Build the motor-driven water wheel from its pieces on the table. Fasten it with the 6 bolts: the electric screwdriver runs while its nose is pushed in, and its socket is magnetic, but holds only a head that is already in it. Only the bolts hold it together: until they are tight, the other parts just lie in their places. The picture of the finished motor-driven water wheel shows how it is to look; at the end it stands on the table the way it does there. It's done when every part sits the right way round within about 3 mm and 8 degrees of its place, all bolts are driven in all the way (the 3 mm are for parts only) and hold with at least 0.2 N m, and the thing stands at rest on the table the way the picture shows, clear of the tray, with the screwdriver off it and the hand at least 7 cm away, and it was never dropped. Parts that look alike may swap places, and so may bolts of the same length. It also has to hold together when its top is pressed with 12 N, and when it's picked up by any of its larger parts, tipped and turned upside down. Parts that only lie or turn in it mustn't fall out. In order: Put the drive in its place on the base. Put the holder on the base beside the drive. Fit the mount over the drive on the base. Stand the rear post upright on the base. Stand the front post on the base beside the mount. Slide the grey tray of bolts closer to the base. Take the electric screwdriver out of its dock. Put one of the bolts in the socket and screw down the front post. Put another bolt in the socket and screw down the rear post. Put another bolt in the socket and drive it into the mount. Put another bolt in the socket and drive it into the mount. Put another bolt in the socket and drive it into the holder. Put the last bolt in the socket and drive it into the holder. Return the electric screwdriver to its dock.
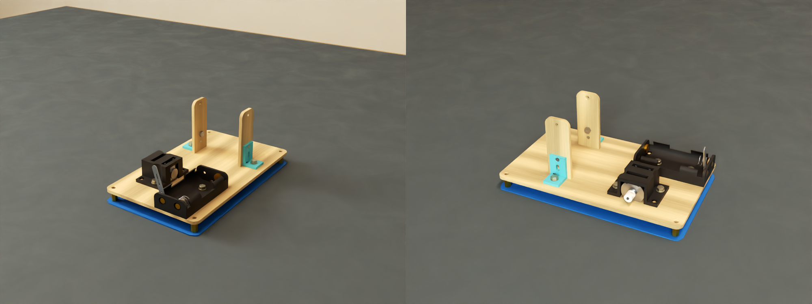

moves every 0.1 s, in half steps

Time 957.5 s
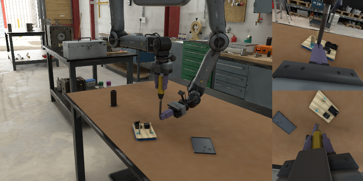C517 R533588552500600501418500557032e476534621 L533626552416527453452501588002e608532584

R500494500
hold
hold
hold
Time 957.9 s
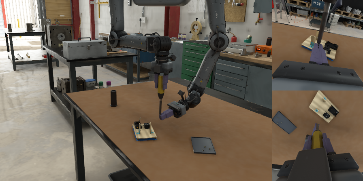C517 R533587552500600500418500557032e476534621 L533626552416527453452501588002e608532584

hold
hold
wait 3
R500492500
R500486500
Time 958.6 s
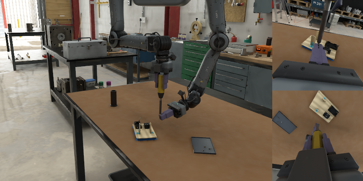C517 R533586552500600500418500557032e476534621 L533626552416527454452501588002e608532584

R500484500
R502486499
hold
hold
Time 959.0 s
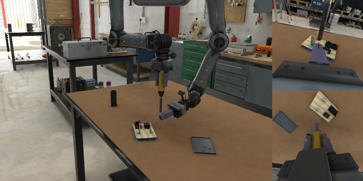C517 R533584552500600500418500557032e476534621 L533626552416527453452501588002e608532584

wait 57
R500502500
R500508500
R501510502
R500510500
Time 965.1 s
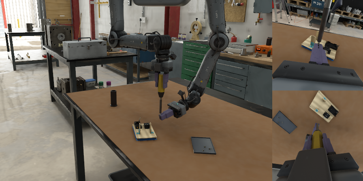C517 R533586552500600500418500557032e476534621 L533626552416527453452501588002e608532584

R498510501
R499506498500502500500
R499502498500514500500
R499500498500528500500
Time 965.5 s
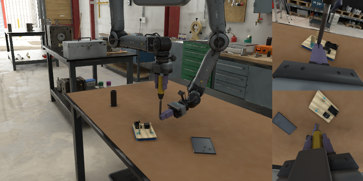C517 R533588552500600501420500561032e476534621 L533626552416527454452501588001e608532584

R502498499498538501500
R503498501500544500500
R500498500499544498500
R501498502499544498500
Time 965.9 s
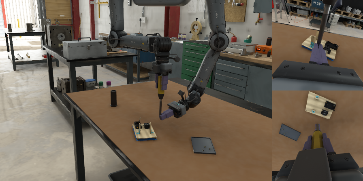C517 R533588552500600500443500582032e476534620 L533626552416527453452501588002e608532584

R498498501500544500500
R500498500500542500500
R499498498500542500500
R499498498500544500500
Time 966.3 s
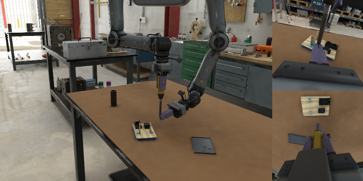C517 R533588552500600500473500596032e476534619 L533626552416527454452501588001e608532584

R499498498500544500500
R501498497498542501500
R501498497498544501500
R502498499498544501500
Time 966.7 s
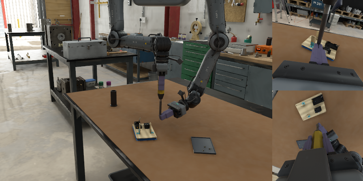C517 R532588552500600501503499600032e476534617 L533626552416527453452501588001e608532584

R500498500498542501500
R500498500500544500500
R500498500500544500500
R500498500498542501500
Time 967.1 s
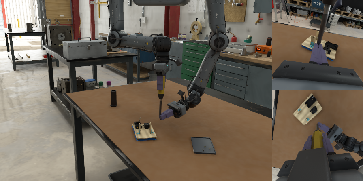C517 R533588552500600501540499592032e476533615 L533626552416527453452501588001e608532584

R500498500498544501500
R499498498500544500500
R499500498500530500500
R499500498
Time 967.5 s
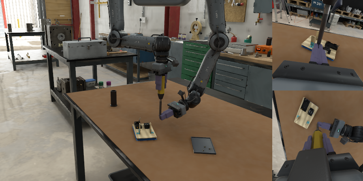C517 R533588552500600501565499576032e477533613 L533626552416527454452501588001e608532584

R499500498498498501500
R499498498
hold
hold
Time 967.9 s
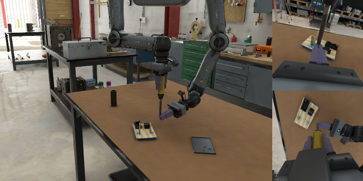C517 R533588552500600501565499576032e477533613 L533626552416527453452501588001e608532584

hold
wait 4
R500498500
hold
R500496500
